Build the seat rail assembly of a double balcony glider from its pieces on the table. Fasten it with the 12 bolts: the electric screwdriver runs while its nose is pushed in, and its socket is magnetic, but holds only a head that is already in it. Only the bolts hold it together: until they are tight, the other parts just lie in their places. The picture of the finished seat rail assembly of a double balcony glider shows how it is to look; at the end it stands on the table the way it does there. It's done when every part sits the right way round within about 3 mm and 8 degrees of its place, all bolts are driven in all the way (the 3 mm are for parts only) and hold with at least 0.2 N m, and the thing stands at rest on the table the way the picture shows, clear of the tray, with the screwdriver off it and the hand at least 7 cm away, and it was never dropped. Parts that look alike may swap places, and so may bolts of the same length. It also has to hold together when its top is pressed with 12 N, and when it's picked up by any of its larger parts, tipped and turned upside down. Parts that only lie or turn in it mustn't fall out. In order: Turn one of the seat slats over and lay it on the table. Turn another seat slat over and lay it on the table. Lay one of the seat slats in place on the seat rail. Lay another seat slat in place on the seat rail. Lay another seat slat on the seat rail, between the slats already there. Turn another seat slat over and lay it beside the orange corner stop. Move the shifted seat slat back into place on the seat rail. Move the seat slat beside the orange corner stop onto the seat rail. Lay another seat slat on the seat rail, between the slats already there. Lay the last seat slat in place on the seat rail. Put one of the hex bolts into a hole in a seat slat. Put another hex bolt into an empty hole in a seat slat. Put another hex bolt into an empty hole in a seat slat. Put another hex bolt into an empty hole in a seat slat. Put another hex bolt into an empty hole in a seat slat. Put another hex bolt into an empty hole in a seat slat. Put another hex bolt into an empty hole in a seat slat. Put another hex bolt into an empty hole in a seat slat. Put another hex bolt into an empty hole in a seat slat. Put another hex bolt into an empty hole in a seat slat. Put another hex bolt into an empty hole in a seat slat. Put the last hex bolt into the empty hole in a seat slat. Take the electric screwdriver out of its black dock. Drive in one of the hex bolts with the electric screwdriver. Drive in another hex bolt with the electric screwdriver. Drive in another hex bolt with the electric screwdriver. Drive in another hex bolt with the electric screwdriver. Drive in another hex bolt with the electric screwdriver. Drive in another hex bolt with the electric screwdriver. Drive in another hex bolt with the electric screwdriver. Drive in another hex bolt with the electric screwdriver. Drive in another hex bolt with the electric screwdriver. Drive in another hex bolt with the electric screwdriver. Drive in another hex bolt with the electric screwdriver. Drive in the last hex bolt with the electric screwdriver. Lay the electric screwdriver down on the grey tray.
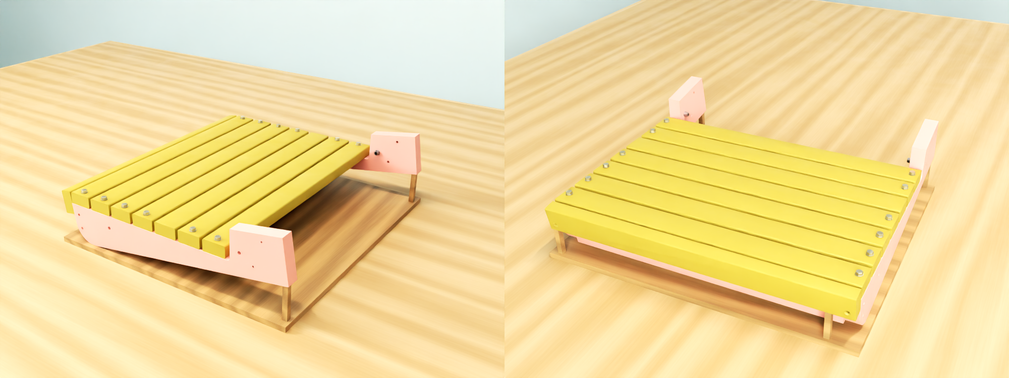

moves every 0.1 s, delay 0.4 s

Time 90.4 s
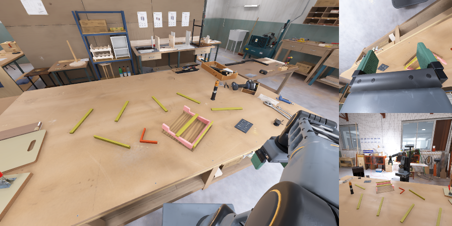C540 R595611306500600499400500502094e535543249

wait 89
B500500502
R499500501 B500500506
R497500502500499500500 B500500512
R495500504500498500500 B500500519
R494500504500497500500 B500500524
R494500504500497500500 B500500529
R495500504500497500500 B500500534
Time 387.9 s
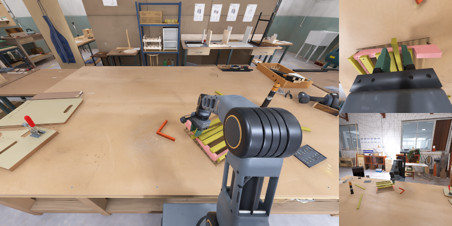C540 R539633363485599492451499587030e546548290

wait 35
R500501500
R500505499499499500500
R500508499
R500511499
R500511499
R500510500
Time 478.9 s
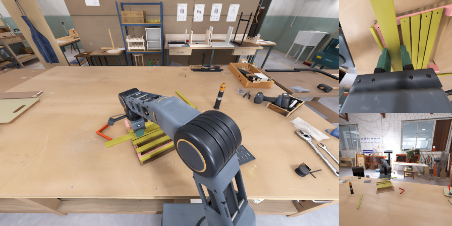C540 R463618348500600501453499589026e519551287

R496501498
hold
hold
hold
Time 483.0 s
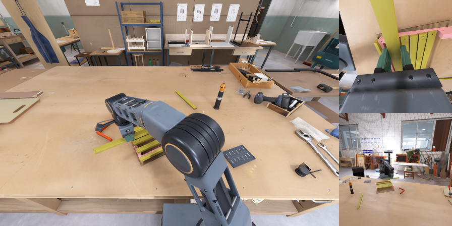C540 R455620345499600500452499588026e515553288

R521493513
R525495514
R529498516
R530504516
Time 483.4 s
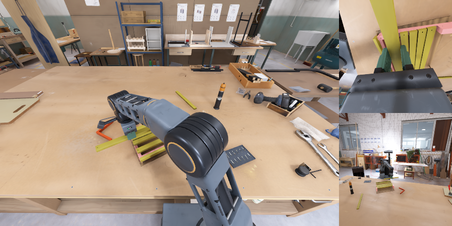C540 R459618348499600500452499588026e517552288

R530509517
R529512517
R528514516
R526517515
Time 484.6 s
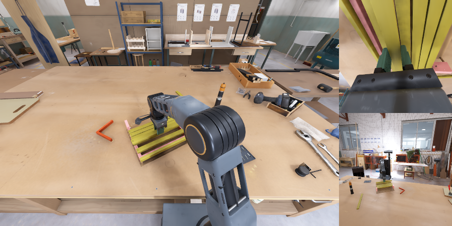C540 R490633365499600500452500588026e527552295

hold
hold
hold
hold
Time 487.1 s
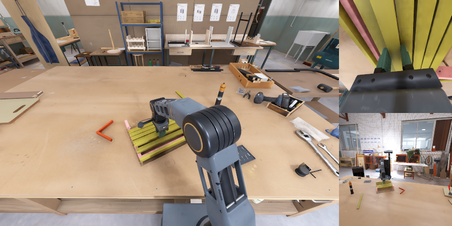C540 R491639366499600500451499587026e526554297

R500503500
R500502500
hold
hold
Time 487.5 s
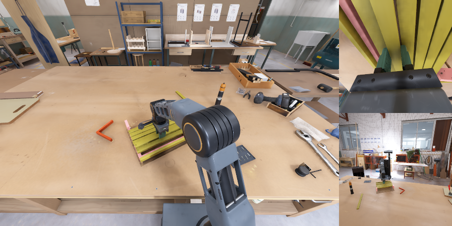C540 R492641366500600500452500588026e526554298

hold
hold
hold
hold
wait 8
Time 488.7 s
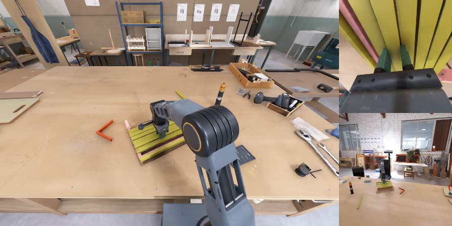C540 R492642366500600500452500588026e526554298

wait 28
R501501500500500500514
R501501500500500500510
hold
hold
R500501501
hold
R500500500
R500497501
R501493502
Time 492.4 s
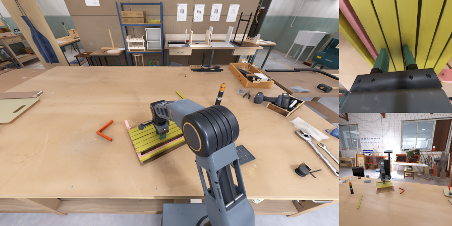C540 R492642366500600500452500588035e526554298

R504489505501502501500
R509487511501506504524
R515488518501510507500
R521490525501514510500
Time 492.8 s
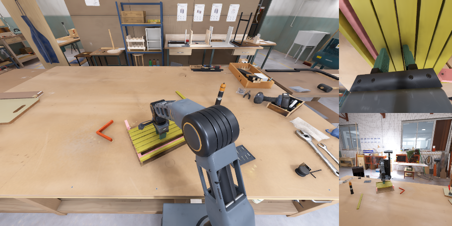C540 R492640366500600500452500588036e526554298

R525492531502518512500
R528495535503521513500
R528497537503522514500
R528498538503522514500
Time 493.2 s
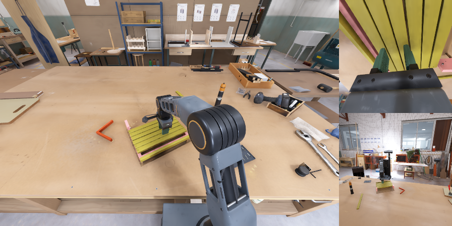C540 R498635374490599503465494594047e530554299

R529499538504522514500
R531499537504522514500
R532499536504521513500
R532500536504521512500
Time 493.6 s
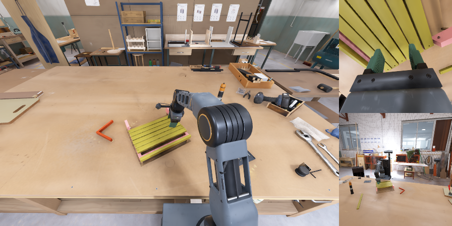C540 R510634389472595513499487599060e537557305

R531501537505521512500
R531501538505521513500
R532502539505521513500
R532502539505521513500
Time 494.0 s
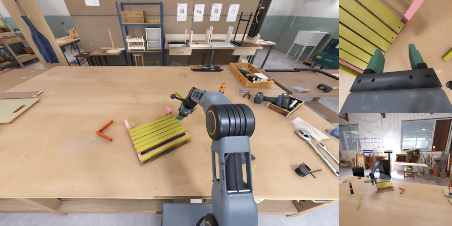C540 R522634403462588527530484594060e543560310

R532502538505521512500
R533502537506521512500
R533504536506520512500
R531507534505518511500
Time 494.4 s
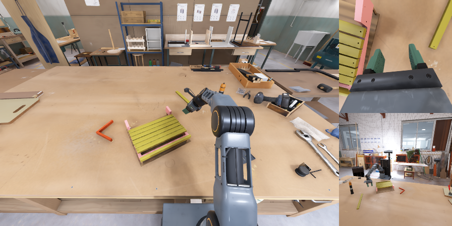C540 R538634422457576548564488576060e551569318

R527508530504515509500
R521507523503511506500
R513505516502506503500
R506503509
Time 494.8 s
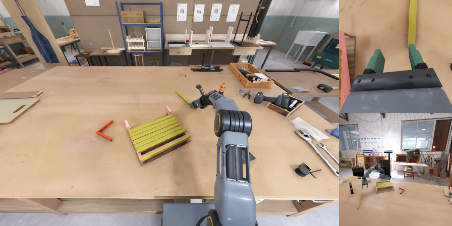C540 R552636438461565566585496553060e557579325

R502501504501501500500
hold
hold
hold
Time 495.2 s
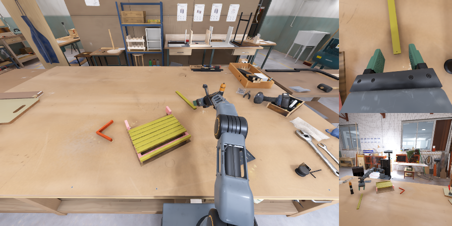C540 R559638445465561571590500544060e560588329

hold
hold
hold
hold
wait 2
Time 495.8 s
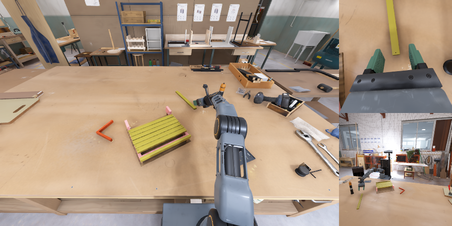C540 R559638445465560572590500544060e560587329

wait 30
R498503501
R497507504500500500486
R494514507500499500500
R493519510
R492522511
R492523511
R494520508
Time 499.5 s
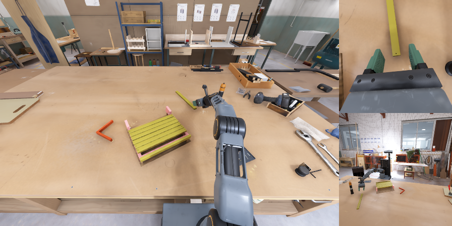C540 R558640446465560572590500544060e560589330

R496514506
R498508504
R498505503
R499502501
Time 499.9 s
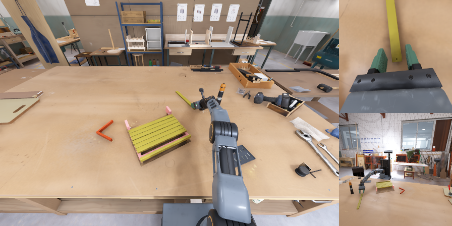C540 R554651451465561571590500544046e558602334

hold
hold
hold
hold
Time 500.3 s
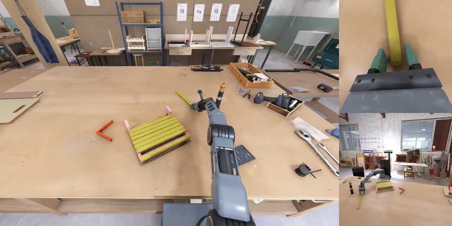C540 R553654452465560571590500544046e558606335

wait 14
R500500500500500500460
R500500500500500500460
R500500500500500500460
hold
R500500500500500500460
R500500500500500500465
hold
hold
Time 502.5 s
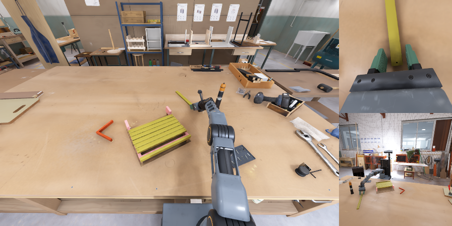C540 R553654452465560571590500544039e558605335

hold
R501499500
hold
R502498497
R503498492
R507496485
